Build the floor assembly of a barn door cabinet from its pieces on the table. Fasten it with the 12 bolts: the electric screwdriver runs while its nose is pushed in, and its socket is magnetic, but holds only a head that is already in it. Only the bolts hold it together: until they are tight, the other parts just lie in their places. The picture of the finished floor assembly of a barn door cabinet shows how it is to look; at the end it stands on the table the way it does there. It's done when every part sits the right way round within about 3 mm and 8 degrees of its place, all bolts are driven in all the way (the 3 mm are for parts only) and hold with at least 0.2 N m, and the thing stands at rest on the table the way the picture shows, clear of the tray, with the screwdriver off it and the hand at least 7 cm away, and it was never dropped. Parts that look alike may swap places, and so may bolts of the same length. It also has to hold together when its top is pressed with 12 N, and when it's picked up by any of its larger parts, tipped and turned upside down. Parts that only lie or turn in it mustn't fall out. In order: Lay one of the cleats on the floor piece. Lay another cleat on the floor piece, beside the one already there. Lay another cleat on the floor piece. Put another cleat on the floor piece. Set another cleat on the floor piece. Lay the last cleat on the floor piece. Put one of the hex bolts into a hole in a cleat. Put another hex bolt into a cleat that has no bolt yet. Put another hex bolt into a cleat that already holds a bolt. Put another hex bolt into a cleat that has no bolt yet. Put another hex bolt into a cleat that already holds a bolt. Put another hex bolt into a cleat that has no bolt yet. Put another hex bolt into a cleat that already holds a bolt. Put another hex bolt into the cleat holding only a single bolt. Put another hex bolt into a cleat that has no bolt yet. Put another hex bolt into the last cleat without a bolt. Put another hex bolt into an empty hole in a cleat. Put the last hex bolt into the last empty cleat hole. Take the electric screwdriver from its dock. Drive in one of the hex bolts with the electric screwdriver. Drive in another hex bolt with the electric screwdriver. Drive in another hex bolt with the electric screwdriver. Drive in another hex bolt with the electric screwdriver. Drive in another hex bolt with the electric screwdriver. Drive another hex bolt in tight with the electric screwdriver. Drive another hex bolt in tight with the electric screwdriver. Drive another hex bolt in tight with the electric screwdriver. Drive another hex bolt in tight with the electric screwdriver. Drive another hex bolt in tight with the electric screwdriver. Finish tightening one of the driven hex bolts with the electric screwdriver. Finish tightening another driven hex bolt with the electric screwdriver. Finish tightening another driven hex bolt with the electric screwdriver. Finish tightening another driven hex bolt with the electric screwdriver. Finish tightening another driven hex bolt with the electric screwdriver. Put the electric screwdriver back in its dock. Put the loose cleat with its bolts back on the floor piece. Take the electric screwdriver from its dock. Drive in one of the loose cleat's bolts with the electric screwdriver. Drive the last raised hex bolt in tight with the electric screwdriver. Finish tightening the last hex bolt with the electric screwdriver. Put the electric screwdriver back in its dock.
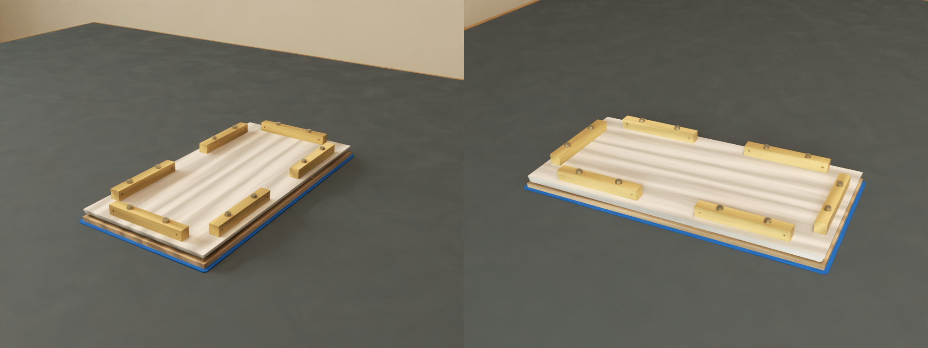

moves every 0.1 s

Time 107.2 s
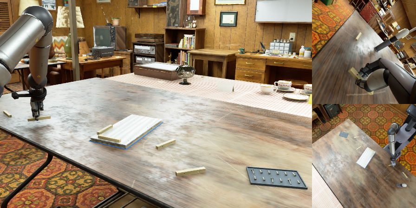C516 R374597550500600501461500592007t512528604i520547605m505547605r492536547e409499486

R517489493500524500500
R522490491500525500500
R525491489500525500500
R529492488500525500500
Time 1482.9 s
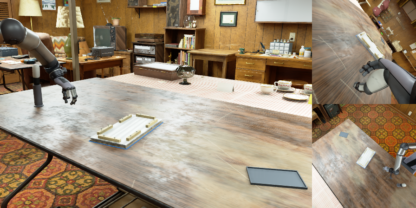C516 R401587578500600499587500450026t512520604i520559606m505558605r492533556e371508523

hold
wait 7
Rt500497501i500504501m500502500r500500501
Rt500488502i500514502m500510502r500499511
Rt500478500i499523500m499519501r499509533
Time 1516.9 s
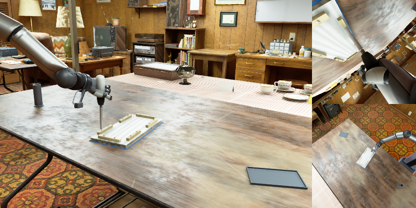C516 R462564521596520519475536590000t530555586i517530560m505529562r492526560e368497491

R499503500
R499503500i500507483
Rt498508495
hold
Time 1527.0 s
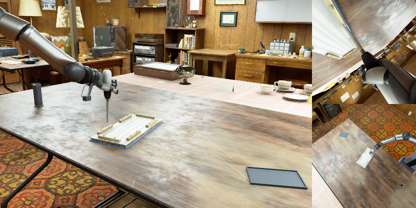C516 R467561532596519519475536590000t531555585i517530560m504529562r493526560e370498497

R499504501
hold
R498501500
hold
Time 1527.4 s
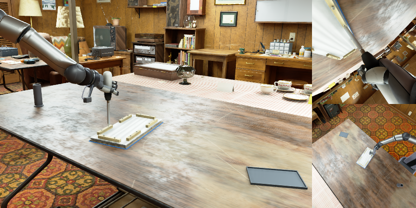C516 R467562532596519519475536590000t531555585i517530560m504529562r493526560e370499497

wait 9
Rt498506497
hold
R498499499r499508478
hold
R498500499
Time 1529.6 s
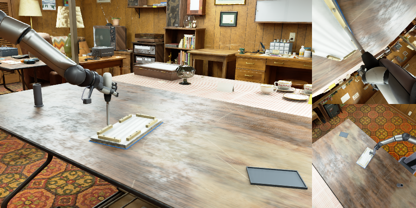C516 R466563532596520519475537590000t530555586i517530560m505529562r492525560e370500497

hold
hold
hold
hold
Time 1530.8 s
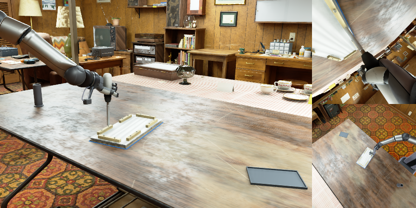C516 R467564532596520519475537589000t530555586i516530560m505529562r492525559e370501497

hold
R499503499
Ri500507484
Rt498506496
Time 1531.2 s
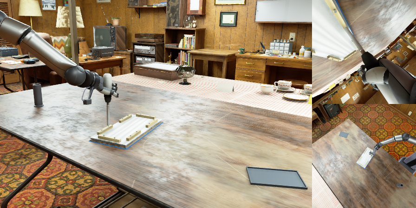C516 R467564532596520519475537589000t530555586i516530560m505529562r492525559e371501498

hold
hold
hold
hold
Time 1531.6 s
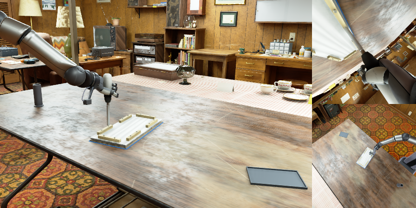C516 R467564532596520519475537590000t530555585i516530560m505529562r492525559e371501497

hold
hold
hold
hold
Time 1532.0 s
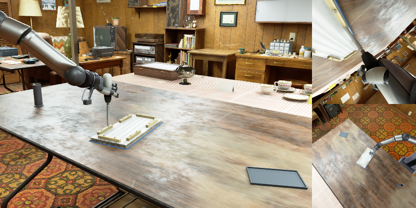C516 R467564532596520519475537590000t530555585i516530560m505529562r492525559e371501497

R499503500
hold
R499504500
hold
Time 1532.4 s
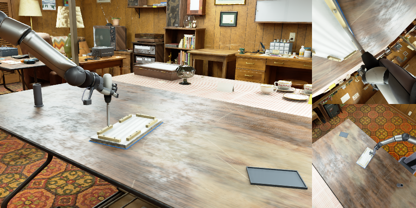C516 R467565532596520519475537590000t530555585i516530560m505529562r492525559e371501497

Rm500507479
hold
hold
R499503500t499506497
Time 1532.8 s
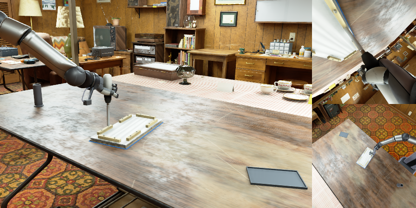C516 R467565532596520519475537589000t530555585i516530560m504529562r492525559e371501498

hold
hold
hold
R499503500
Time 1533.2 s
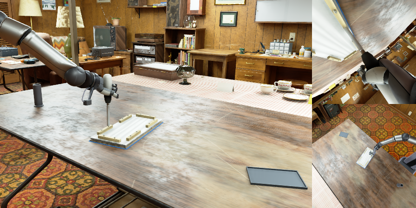C516 R467565532596520519475537589000t531554586i516530560m504529562r492525559e371501498

hold
hold
R499503500t498506495
Rm501507479
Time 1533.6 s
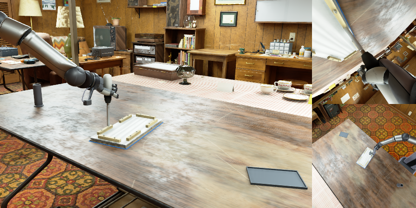C516 R467565532596520519475537589000t531555586i516530560m504529562r492525559e371501498

hold
hold
Rt498506497
hold
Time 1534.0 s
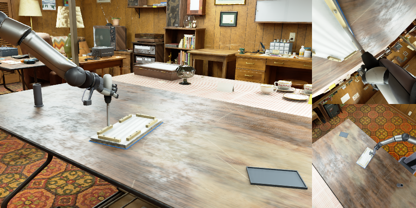C516 R467565532596520519475537589000t530555585i516530560m505529562r492525559e371502498

R499503500
hold
hold
R499503500
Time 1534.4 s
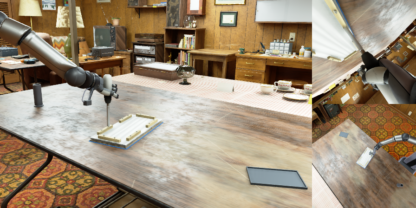C516 R467565532596520519475537589000t530555586i516530560m505529562r492525559e371502498

Ri501507484
hold
hold
Ri500507484
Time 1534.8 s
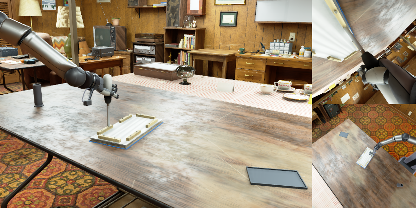C516 R467565532596520519475537589000t531555586i517530560m505529562r493525559e371502498

R499503499
hold
hold
R499503500
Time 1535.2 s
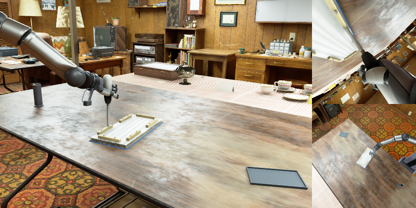C516 R467565532596520519475537589000t531555586i517530560m505529562r493525559e371502498

R499503500
hold
hold
hold
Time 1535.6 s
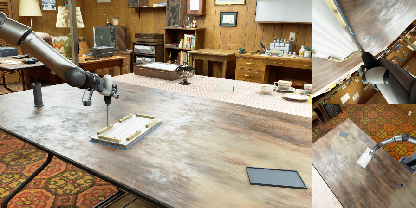C516 R467565532596520519475537589000t531555586i517530560m505529562r493525559e371502498

R499503500
hold
hold
hold
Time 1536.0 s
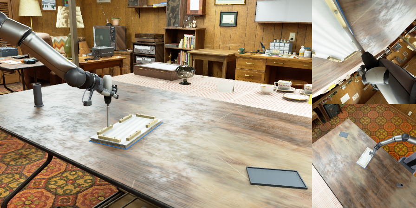C516 R467566532596520519474537589000t531555586i517530560m505529562r492525559e371502498

hold
hold
hold
R499503500
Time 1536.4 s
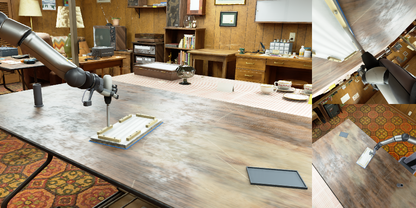C516 R467566532596520519475537589000t531555586i517530560m505529562r493525559e371502498

hold
hold
hold
hold
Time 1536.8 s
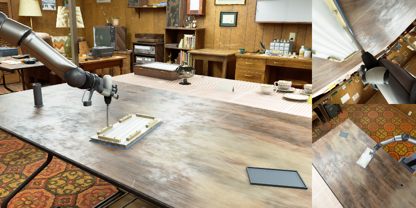C516 R467566532596520519475537589000t531555586i517530560m505529562r493525559e371502498

R499504500
hold
hold
hold
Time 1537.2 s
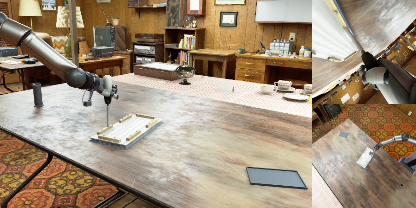C516 R467566532596520519475537589000t531555586i517530560m505529562r493525559e371502498

hold
Rt498507496
hold
hold
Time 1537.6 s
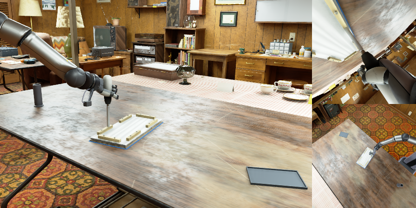C516 R467566532596520519475537589000t531555586i517530560m505529562r493525559e371502498

hold
hold
Ri499507484
hold
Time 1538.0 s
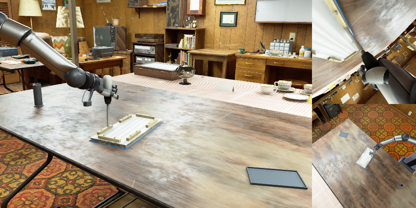C516 R467566532596520519475537589000t531555586i516530560m505529562r492525559e371502498

hold
R499502500i500507484
R499500500
R499497500
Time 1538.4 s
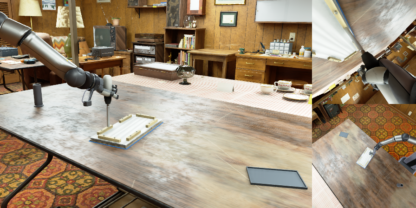C516 R467566532596520519475537589000t531555586i516530560m505529562r492525559e371502498

R499493500
R498489497
R495484492
R490480484
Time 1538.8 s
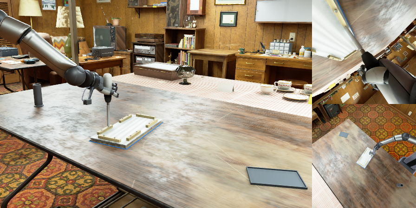C516 R467563531596520519475537590000t531555586i517530560m505529562r493525560e370500497

R484482475
R484488472
R487494475
R491497482
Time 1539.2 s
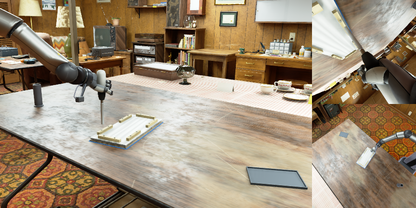C516 R462560523596519519475537590000t531555586i517530560m505529562r493525559e367494492

hold
hold
hold
hold
Rt497507495
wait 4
Rt498506496
Rm500507479
hold
Rt498506497
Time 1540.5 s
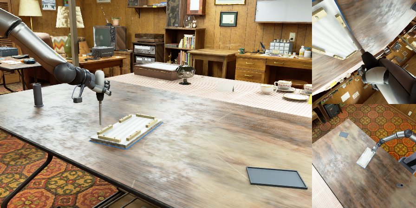C516 R461560521596519519475537590000t530555586i517530560m505529562r492525559e367493491

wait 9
Rt498506496
hold
hold
hold
hold
hold
hold
Rm501507479r499509478
hold
hold
R499502500
R499507500
R499510500501500500500
R499511500
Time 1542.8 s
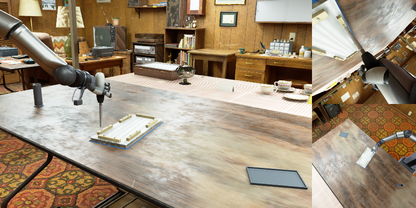C516 R462562521596519519475537590000t530555586i517530560m505529562r492525559e367495490

R499510500
R499509500
R500507501
R500506501
